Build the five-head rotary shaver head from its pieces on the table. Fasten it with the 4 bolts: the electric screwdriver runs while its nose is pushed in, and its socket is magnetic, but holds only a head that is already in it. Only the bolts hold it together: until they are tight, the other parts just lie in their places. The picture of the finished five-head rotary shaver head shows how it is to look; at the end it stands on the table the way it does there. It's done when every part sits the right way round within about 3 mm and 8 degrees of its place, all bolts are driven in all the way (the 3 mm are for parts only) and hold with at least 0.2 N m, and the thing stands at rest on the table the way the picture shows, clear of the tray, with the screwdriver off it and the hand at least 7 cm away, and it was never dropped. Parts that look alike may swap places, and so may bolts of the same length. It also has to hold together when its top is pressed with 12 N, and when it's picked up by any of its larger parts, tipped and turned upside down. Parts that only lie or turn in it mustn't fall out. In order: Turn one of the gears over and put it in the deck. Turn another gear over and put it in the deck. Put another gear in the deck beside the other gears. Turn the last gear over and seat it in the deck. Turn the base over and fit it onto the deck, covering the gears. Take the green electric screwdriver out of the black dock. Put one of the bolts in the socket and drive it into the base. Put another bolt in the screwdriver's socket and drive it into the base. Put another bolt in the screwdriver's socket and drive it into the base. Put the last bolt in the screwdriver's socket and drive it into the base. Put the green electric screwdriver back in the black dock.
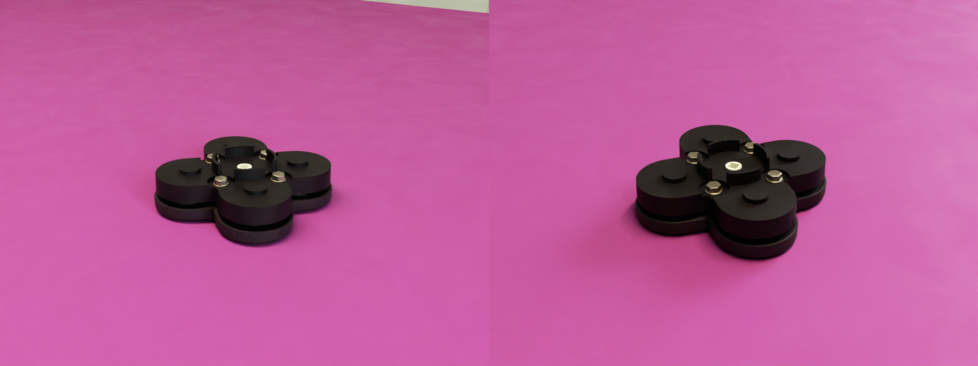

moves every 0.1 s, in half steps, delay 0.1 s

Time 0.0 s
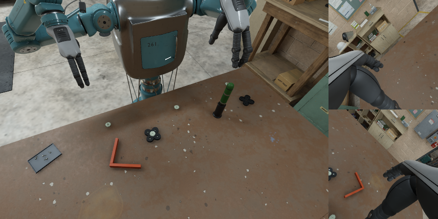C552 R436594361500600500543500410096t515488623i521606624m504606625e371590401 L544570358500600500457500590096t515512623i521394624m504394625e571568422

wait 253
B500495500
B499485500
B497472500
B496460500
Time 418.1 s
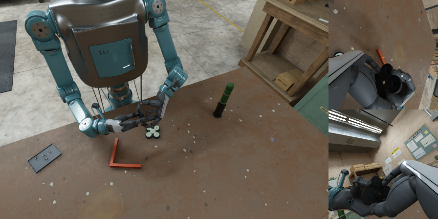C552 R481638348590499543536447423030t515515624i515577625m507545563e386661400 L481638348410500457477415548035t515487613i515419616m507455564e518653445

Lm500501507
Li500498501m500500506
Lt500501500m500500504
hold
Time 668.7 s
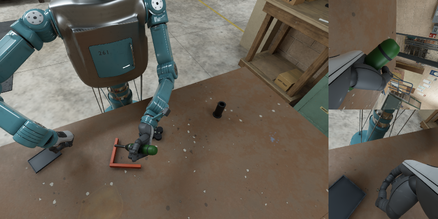C552 R398673329468593481559535573000t518540605i520552608m507545563e345609357 L474629305437458434485424563000t535436602i520462567m505462566e509643423

R519494499499536488500e486492505
R519494499501536487500
R519496499502536489500
R517496500503536490500
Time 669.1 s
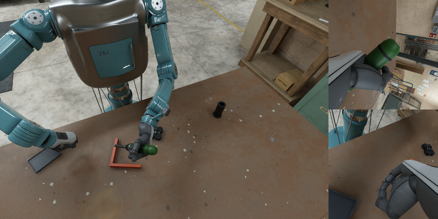C552 R403672329472595489579530554000t518540605i520552608m507545563e342608358 L474629305437458434485424563000t535436602i520462567m505462566e509644423

R516496498503534490500
R516494498503534490500
R516496498505536489500
R516494498504536488500
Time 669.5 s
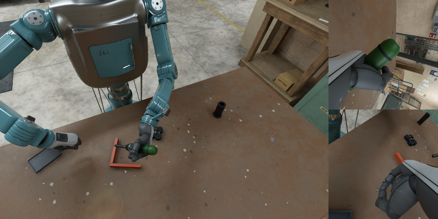C552 R407671329476597498592523532000t518540605i520552608m507545563e340609359 L474629305437458434485424563000t535436602i520462567m505462566e509644423

R516494498504536488500
R517496500505536489500
R516496498506536488500
R516494498506534488500
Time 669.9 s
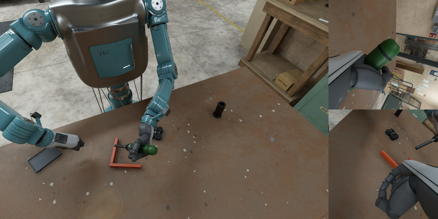C552 R411670329485599507599514506000t518540605i520552608m507545563e337608362 L474629305437458434485424563000t535436602i520462567m505462566e509644423

R516494498506534488500
R514496500506534488500
R514496500506534488500
R514494500506534488500
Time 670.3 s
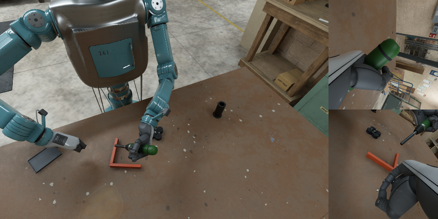C552 R415669329497599514598506481000t517540605i520552608m507545563e334608364 L474629305437458434485424563000t535436602i520462567m505462566e509644423

R513496501506536488500
R513496501507536485500
R514496502507534485500
R516498501507534485500
